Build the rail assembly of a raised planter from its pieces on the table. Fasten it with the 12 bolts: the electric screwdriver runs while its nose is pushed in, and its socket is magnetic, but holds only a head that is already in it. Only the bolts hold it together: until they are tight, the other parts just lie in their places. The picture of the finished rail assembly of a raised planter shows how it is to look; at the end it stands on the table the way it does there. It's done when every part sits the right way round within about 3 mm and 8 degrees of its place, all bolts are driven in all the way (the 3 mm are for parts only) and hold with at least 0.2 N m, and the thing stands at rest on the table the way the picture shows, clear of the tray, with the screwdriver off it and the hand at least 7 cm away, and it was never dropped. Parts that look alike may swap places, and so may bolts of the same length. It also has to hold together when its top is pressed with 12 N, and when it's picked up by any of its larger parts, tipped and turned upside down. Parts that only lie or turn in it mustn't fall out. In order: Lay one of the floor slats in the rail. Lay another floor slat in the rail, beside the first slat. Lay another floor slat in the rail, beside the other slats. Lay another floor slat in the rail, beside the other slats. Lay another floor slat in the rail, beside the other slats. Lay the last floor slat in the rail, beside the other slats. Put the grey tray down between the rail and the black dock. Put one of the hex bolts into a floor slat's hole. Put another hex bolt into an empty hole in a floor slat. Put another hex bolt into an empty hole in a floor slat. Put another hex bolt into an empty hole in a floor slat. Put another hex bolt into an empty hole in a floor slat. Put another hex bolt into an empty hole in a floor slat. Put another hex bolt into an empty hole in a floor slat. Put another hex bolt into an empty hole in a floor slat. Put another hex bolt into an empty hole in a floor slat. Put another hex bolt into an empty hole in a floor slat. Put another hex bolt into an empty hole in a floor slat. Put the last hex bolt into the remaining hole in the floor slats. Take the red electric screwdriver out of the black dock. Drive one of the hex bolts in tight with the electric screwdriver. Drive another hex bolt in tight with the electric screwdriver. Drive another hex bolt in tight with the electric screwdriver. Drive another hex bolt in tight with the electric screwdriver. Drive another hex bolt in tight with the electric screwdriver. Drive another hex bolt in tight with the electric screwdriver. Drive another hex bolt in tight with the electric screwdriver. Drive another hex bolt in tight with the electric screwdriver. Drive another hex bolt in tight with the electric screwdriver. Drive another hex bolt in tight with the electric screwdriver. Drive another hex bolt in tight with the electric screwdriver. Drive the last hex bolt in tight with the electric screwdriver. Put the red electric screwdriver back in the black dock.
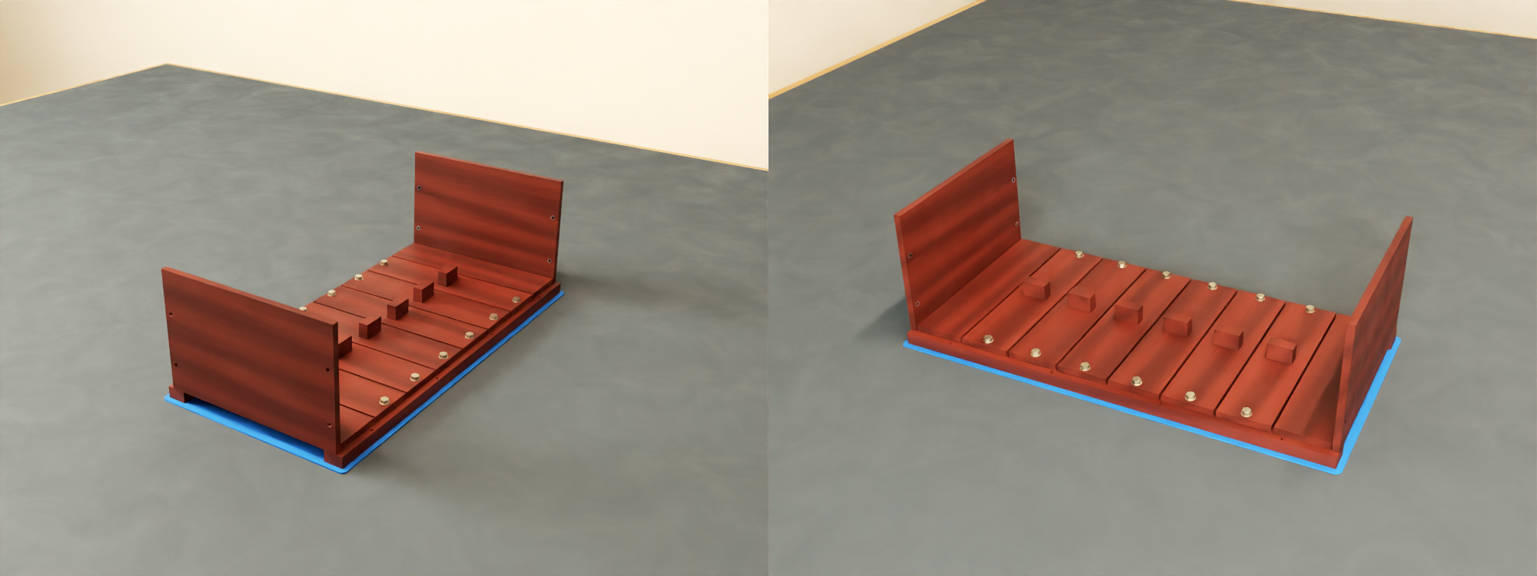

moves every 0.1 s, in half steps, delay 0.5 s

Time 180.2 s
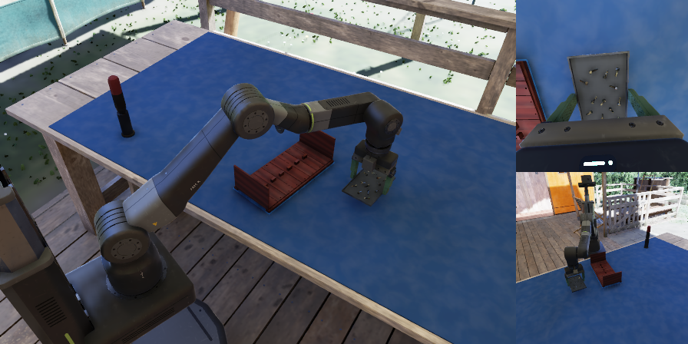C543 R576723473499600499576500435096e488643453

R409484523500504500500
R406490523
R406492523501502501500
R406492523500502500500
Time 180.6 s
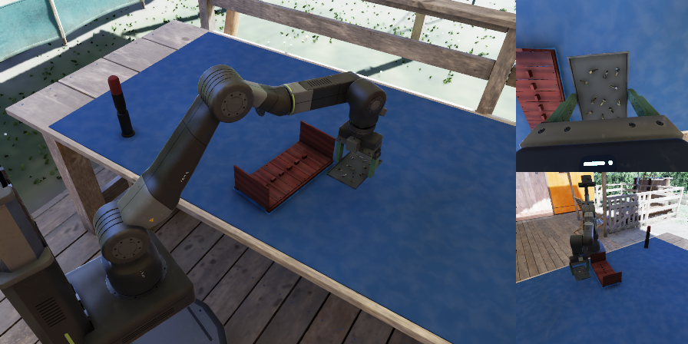C543 R563710477500600499575499434096e476630453

R406492523500502500500
R407494525500502500500
R409494523
R407494522501502501500
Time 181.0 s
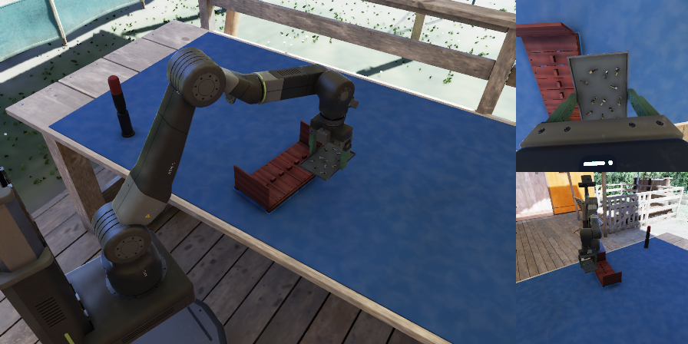C543 R543708482500600499573499432096e461619451

R407494522501504501500
R407494522
R407492525500502500500
R406492523500502500500
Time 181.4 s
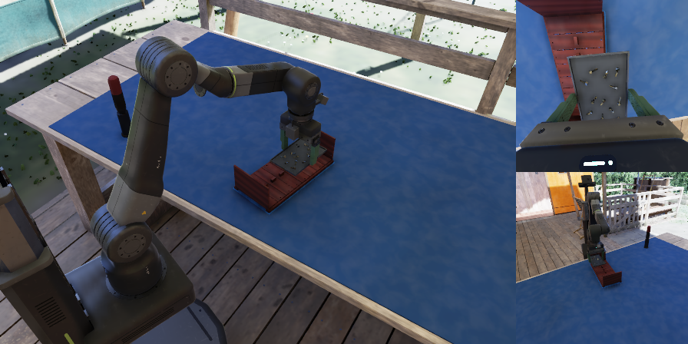C543 R523708488501600499572499431096e447612449

R407494522500502500500
R410494525
R409492526501502501500
R407492525501504501500
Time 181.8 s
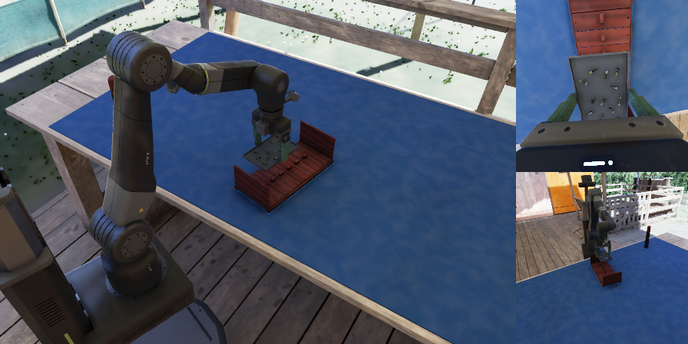C543 R503708493500600499571499429096e435607446

R407492522
R407494522500502500500
R409500523
R411510520499502501500
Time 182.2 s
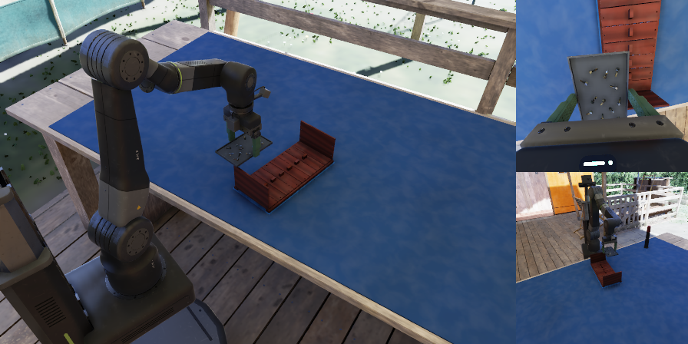C543 R483708499501600499570499428096e425604442

R417520520
R425534517501502501500
R438546516
R451556514
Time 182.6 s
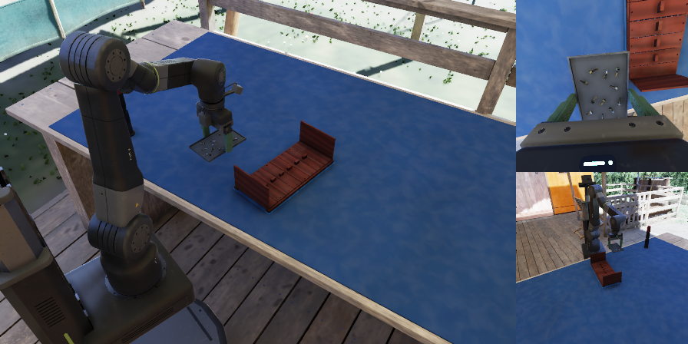C543 R462708504501600500568499427096e417603438

R462562511499502501500
R475564506
R486562503
R492552500
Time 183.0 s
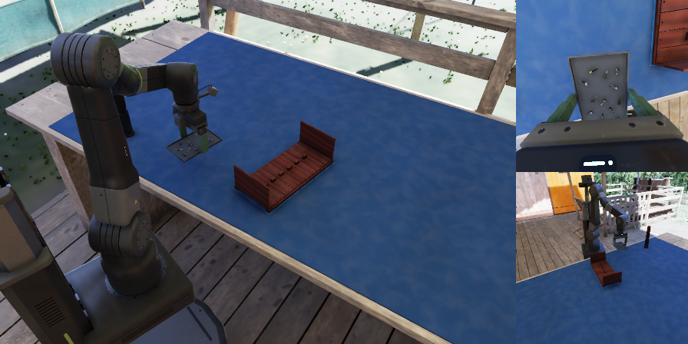C543 R444714509501600500567499426096e413603439

R496540499
R500524497
R501512499
hold
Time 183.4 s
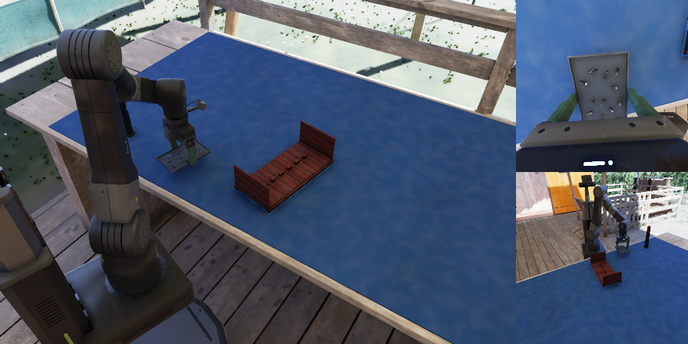C543 R435728511500600499566499425096e413605449

R501496499501500499500
hold
hold
hold
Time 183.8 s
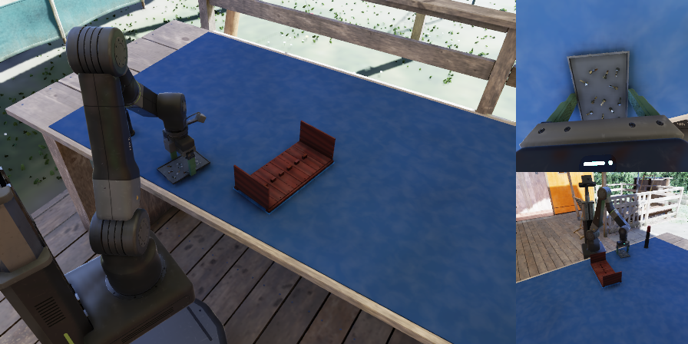C543 R434739512500600499566499425096e413608458

hold
hold
hold
hold
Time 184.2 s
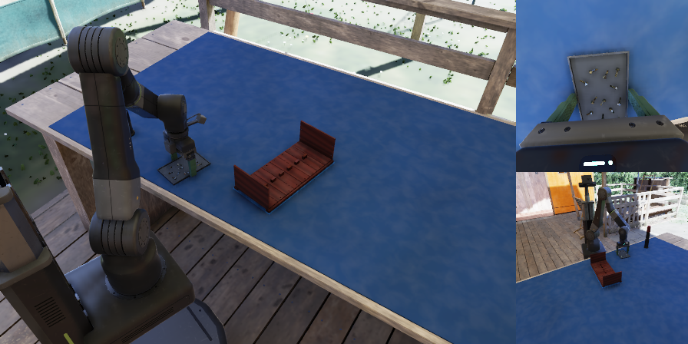C543 R434739512500600500566500425096e413608458

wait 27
R499500499500500500514
R499500499500500500512
hold
hold
R500494497
R499476499502504504500
R497462500503512511460
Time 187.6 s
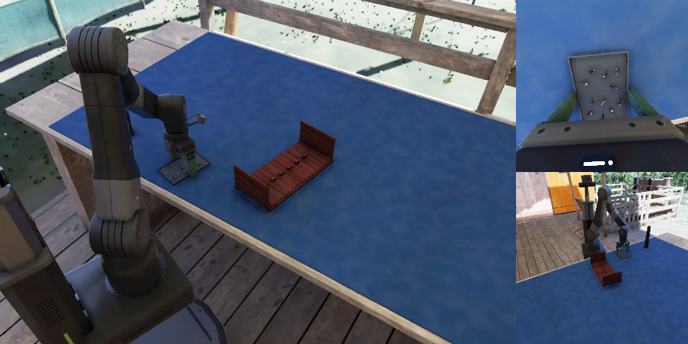C543 R434739512500600500566500425096e413608458

R494462497503522520460
R491470497503530528460
R489478497504534531460
R489486497501536534460
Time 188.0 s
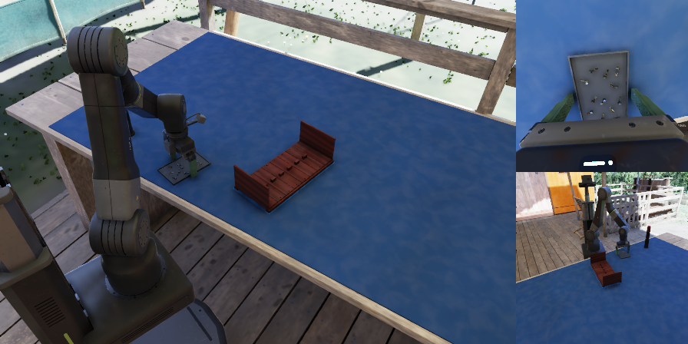C543 R434738512500600500566500425108e413608458

R487490499499534535460
R487492499497534535474
R489490497495534537500
R490488496492532537500
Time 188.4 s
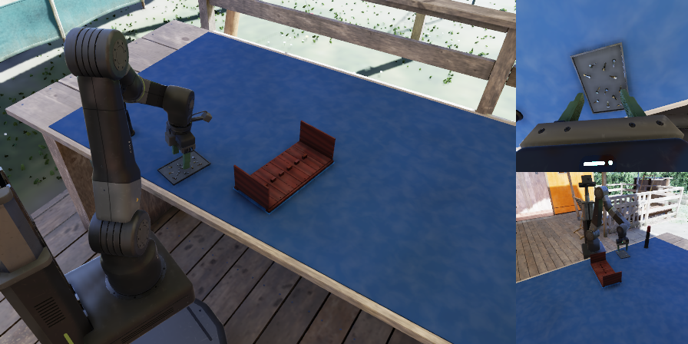C543 R432731512484599504550512414068e415606451

R490488496492530537500
R489488497490530537500
R490490499487528537500
R490494499487526537500
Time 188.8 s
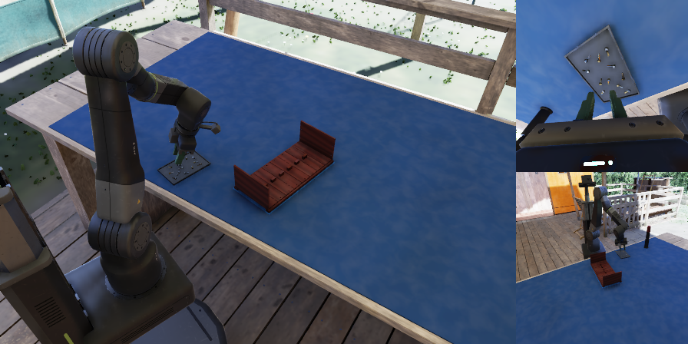C543 R430729511461591510521520404028e419606451

R491504497487522534500
R493514496488518530500
R494526497492512520500
R497530497496506510500
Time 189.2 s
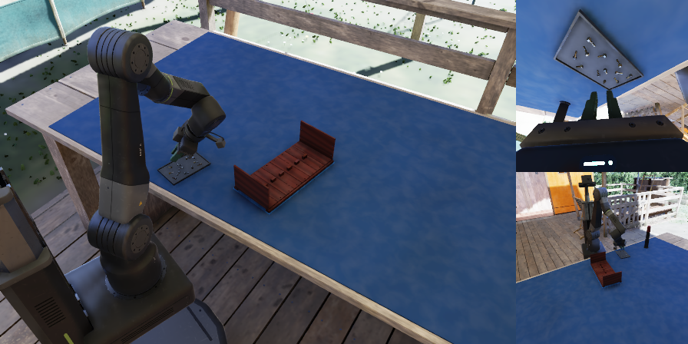C543 R427727511440578516493514401016e425608454

hold
R500504497
hold
hold
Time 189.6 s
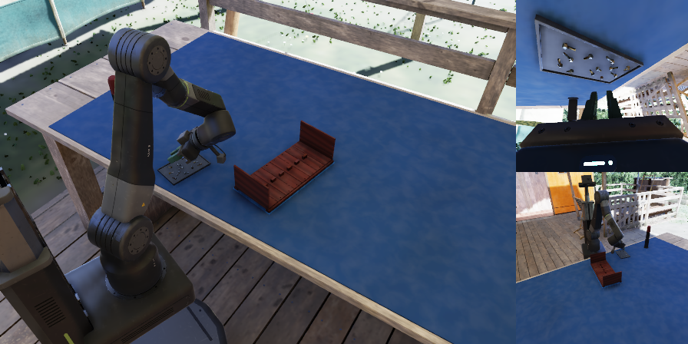C543 R425729511426564520475501403016e433611460

hold
hold
hold
hold
hold
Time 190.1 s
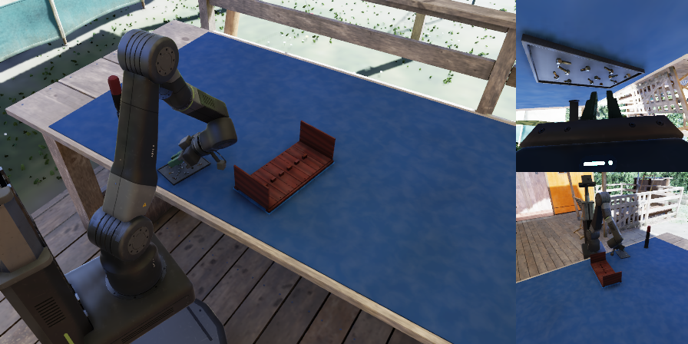C543 R425732510424562520474500403016e437614464

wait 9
R497502500500500500495
R493506502
R492510500
R492510500501500501505
R493510502
R493512502
R494512500
R496510499
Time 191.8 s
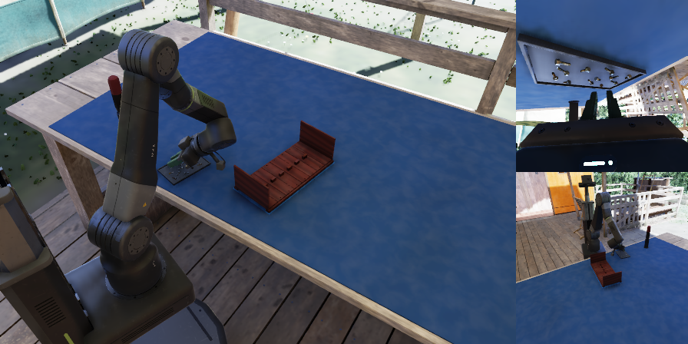C543 R424733511424562520474499403016e437614465

R497506497
R499502499
hold
R499500499500498500489
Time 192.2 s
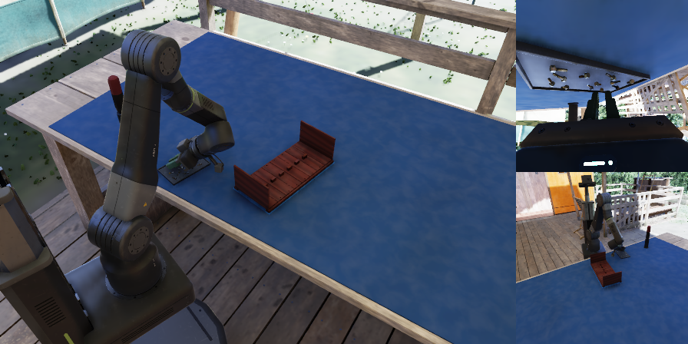C543 R423736511424562520474500403011e438616467

hold
hold
hold
hold
hold
